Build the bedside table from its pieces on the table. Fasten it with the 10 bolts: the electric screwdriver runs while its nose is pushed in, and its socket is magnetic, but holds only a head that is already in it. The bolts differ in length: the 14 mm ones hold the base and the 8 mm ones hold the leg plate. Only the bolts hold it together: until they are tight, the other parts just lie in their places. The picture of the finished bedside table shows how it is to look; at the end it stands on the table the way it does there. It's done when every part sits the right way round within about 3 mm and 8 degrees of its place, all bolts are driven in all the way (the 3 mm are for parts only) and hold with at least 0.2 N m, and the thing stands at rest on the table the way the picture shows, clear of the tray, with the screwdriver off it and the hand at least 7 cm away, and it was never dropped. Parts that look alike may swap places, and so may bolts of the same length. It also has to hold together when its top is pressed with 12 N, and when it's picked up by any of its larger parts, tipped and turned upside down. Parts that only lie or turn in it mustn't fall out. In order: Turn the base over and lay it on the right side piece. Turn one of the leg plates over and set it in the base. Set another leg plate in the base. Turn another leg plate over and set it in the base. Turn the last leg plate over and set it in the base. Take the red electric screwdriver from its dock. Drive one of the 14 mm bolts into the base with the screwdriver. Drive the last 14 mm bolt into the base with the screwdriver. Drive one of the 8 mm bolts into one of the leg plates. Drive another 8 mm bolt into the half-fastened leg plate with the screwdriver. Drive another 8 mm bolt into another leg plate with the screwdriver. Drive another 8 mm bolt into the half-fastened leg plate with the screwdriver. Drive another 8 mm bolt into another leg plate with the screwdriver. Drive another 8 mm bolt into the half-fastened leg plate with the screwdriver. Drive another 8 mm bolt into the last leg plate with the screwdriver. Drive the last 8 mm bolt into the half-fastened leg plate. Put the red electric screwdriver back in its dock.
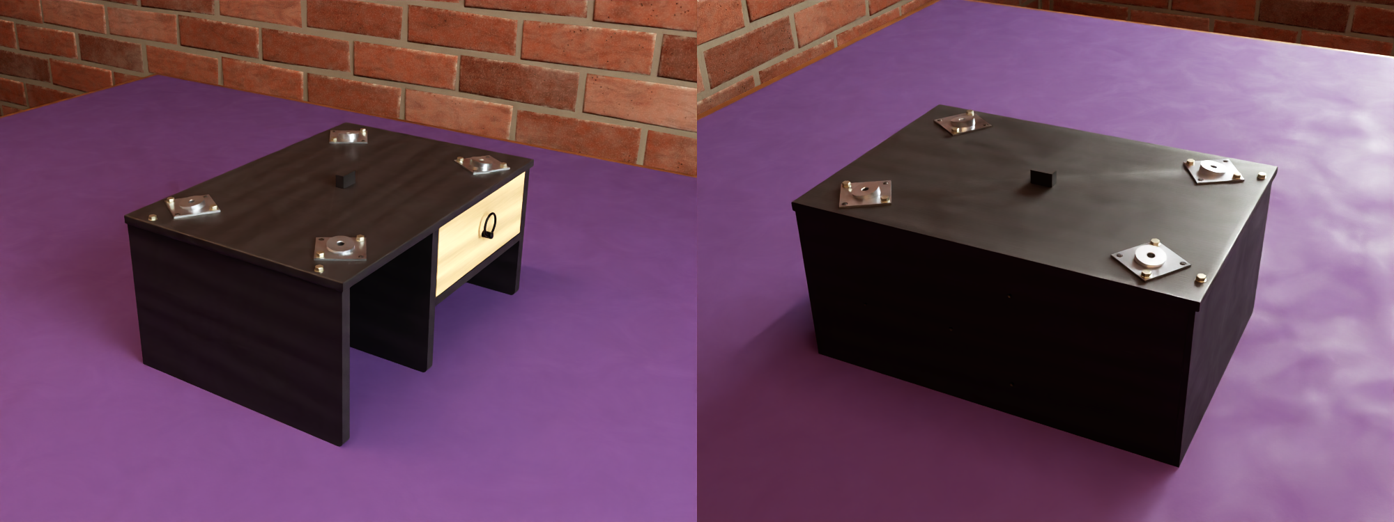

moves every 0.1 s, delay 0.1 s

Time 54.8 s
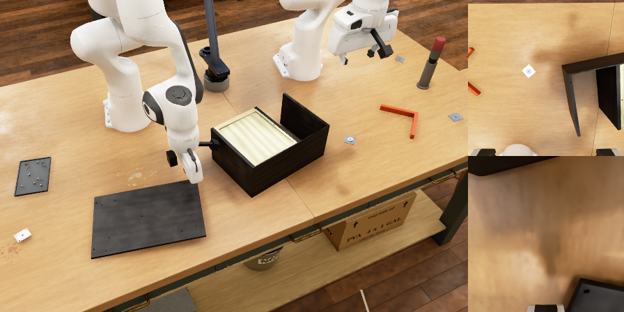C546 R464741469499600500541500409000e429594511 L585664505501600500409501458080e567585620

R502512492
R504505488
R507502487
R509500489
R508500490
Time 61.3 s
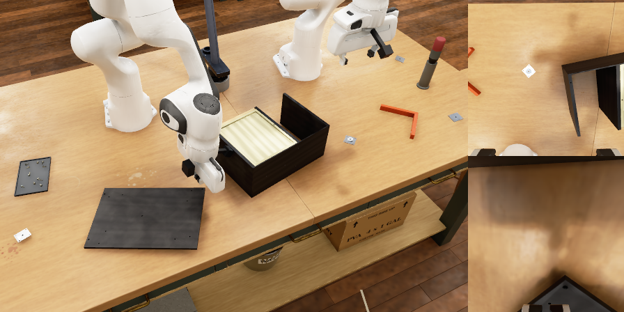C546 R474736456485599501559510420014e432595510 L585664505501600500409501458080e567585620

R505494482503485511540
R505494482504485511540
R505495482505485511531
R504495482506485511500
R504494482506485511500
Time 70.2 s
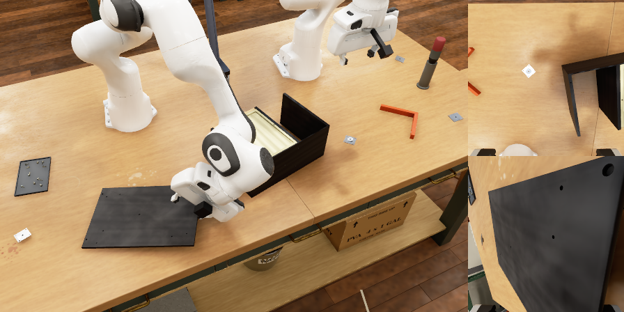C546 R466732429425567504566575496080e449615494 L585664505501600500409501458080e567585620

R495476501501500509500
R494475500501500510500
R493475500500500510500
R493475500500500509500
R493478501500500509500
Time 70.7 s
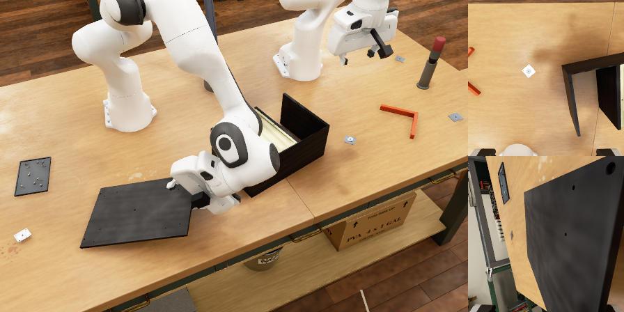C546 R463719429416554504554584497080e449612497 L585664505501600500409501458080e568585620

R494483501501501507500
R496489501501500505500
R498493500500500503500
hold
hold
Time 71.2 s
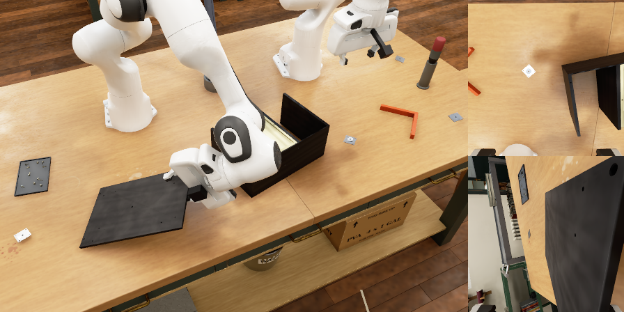C546 R461714429412547505547588497080e450612498 L585664505501600500409501458080e567585620

R500500500
R500500500500500500460
R500500500500500500460
R500500500500500500460
R499500500500500500460
R499500500500500500460
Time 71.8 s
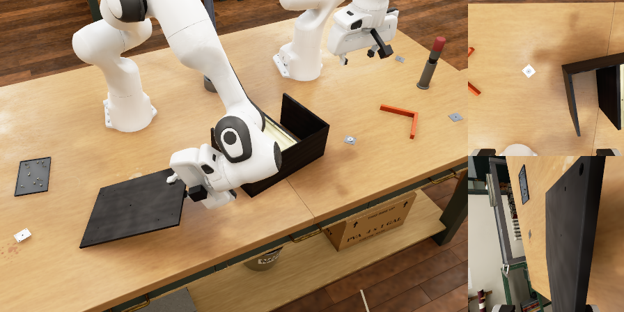C546 R461714429412547505547588497042e450612497 L585664505501600500409501458080e567585620

R500500500500500500466
hold
hold
R500499500
hold
hold
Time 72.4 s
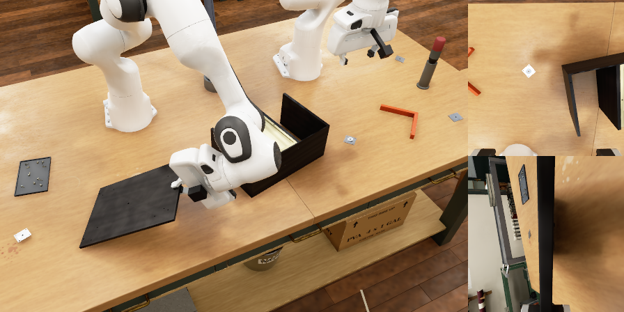C546 R461714429412547505547588497007e450612498 L585664505501600500409501458080e567585620

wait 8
R500499500
R498496500500500499500 L497500499499502501500
R496492501500500497500 L494500498498504502500
R491486501500500494500 L489499496497507504500
R487480501499500492500 L485499494496509506500
R482474500499501489500 L480499493495512508500
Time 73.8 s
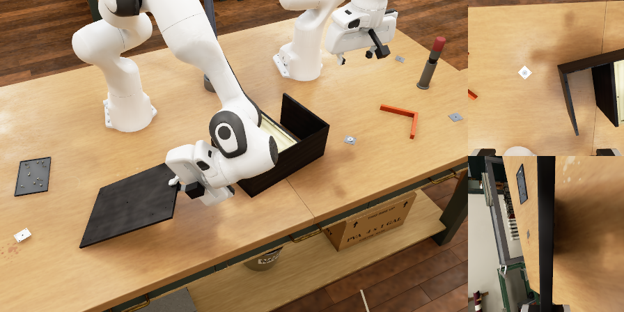C546 R459711430414551504551586498007e446608500 L583664504498600498407497463080e568585620

R479471500499501487500 L478499492494514509500
R475470501499501485500 L476499492493515509500
R471471502499501485500 L476500491493514509460
R467471502499501484500 L476500492492514509460
R464472502500501484500 L476500491492514509460
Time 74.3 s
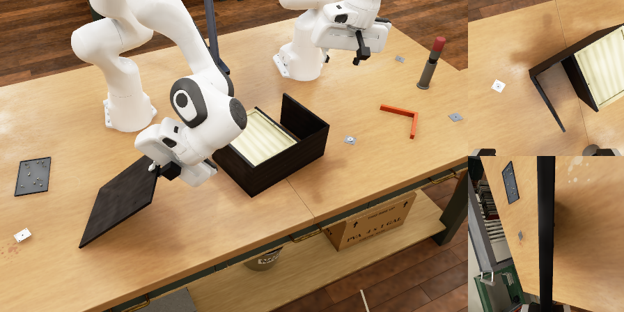C546 R447697430430571503571570496007e429593512 L571663499481598490403480488080e569585620

R461473502500501484500 L476499492491514509460
R462474503499500484500 L477499491490513508467
R468469504499500485500 L477499492489513508500
R479463506500499487500 L476498492489513508500
R493458506500498490500 L476499491489513508500
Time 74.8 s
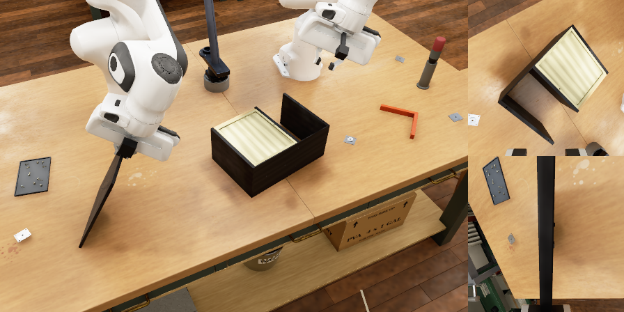C546 R428681432457590502590543496007e408585534 L558663495461590481409465521030e570584619

R502456505499498493500 L476499491489512507500
R509454505499497495500 L476499491488512507500
R512454506500497495500 L475497491487512507500
R514455508500497495500 L476498491487511507500
R515456508500496494500 L476499492487511506500
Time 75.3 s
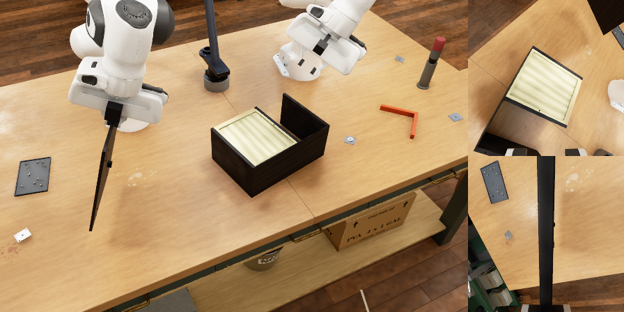C546 R430660435468595500595532500007e402585544 L546662490447581474420462546030e571585616

R518457509500495493500 L477499492486511506500
R522460511500494492500 L476499492486510506500
R528466514500493489500 L476499492486509506500
R532473516501492486500 L476498492485509506500
R535483518502491485500 L477497492484509506500
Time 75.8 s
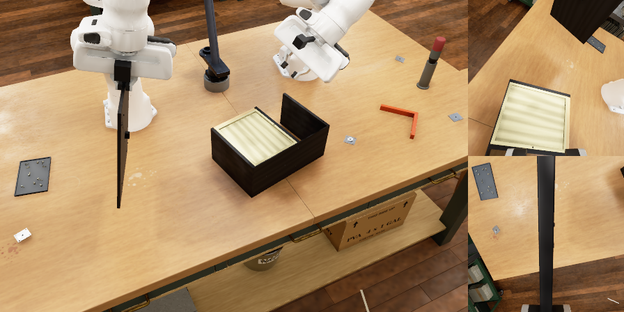C546 R440640441483599498598517510007e398585550 L534662486433567468435468569030e570585612

R537491519503490485500 L477498491484509506500
R537500520504490484500 L477498491484508505500
R537505520504490484500 L477499490484507505500
R536507521505490484500 L474498491484507505500
R536507522505490485500 L473500490485507505500
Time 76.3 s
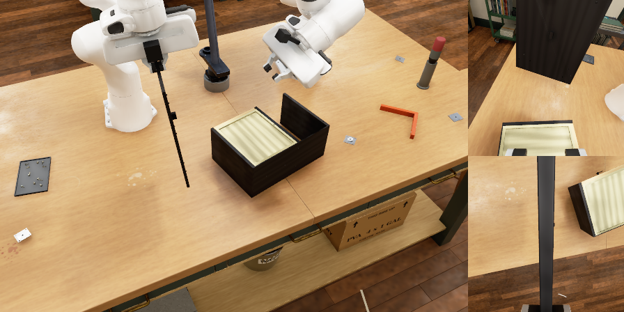C546 R461637452514599504595485529007e392587553 L520660480421548462451488586030e568586604

R533506519505492486500 L469503489487506504500
R528505516505493489500 L469507487491503503500
R519503511504495492500 L473508488495501502500
R511502507502497495500 L480508491
L488506494
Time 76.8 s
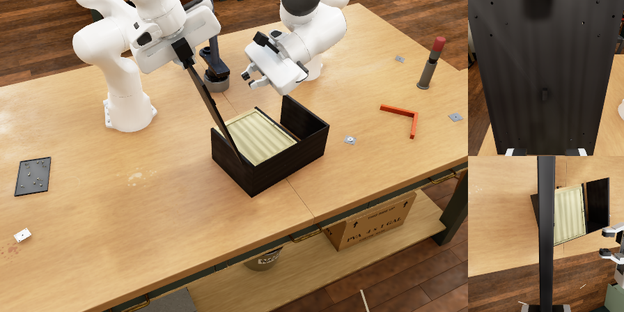C546 R474639460531594515585466539007e390587552 L506662475416538461458501591030e565588596

L493503497
R500499500500500499500 L497501498
hold
hold
hold
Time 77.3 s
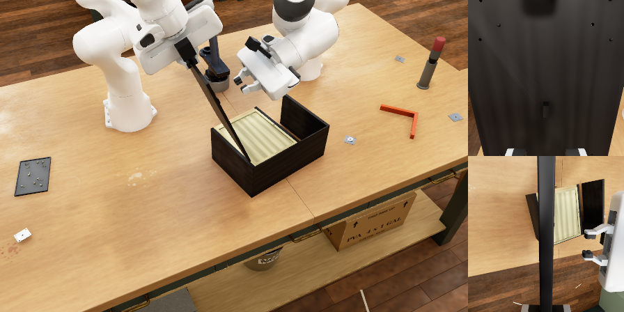C546 R475639461533593515584464540007e390587552 L503664473416537461458501591030e563589593

hold
hold
hold
hold
R500499499501500499500
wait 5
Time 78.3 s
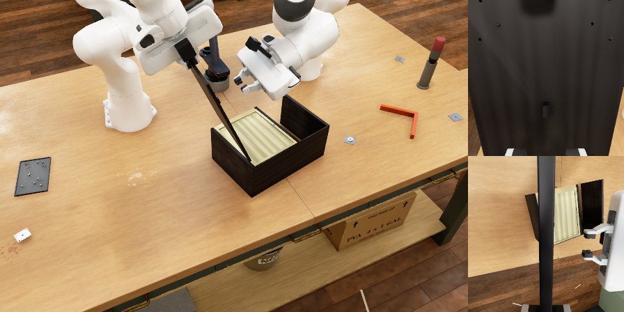C546 R475639460534593516584463539007e390587551 L503664473416537461458501591030e563589593

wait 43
L499500499
L491504495
L475511487
L462518482
L463518484
L477511491
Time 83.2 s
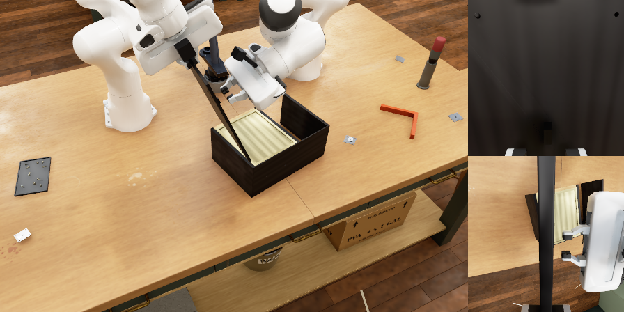C546 R475639460533593516584463539007e390587551 L492669468416537461458500591030e560592586

hold
R500499500 L500500499
hold
hold
L500500500
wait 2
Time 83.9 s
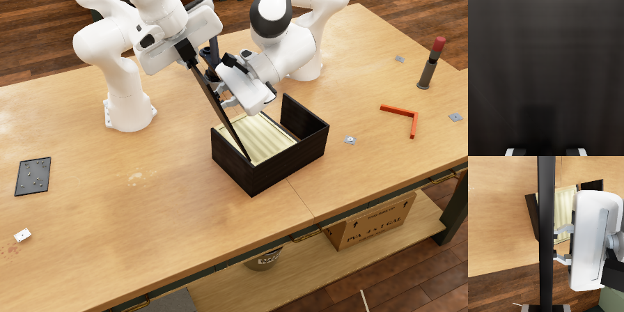C546 R476639461534593516584463539007e390587551 L488671466416537461458501591030e557594582

L500500500500500500470
hold
hold
hold
hold
hold
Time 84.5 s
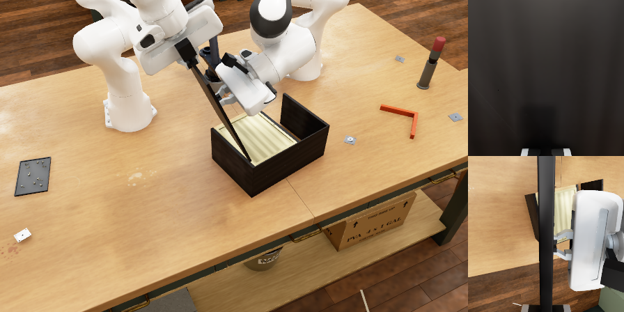C546 R476639461534593516584463539007e390587551 L488671466416537461458500591007e557594582

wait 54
R499500500500500500533
hold
R500500500
hold
hold
hold
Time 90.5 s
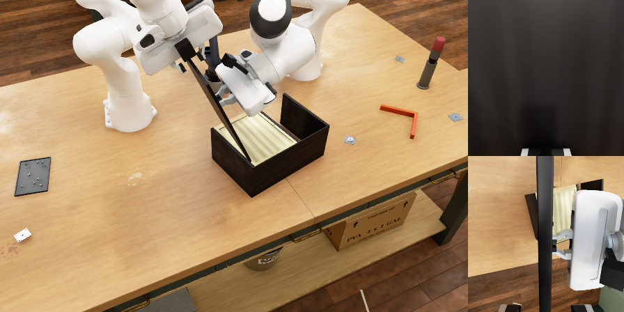C546 R475639461534593515584463539040e390587552 L488671466416537461458500591007e557594582

hold
R499498500
R498495499
R495488498
R493483496
R485480494501504501500 L502499501
